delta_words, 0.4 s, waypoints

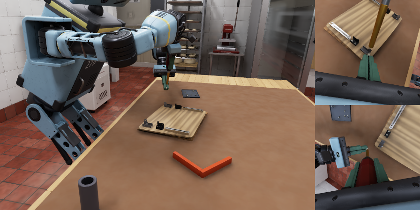R 58 196 1069, -5 91 42, 27 41 -87, 30. L 49 326 1143, 8 72 -69, -99 0 -12, 2. Base. Camera 426, 1 35 94, 100 -2 0

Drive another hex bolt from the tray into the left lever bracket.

R left 1 down 8 away 3 close 30 L right 0 close 2 B500500500
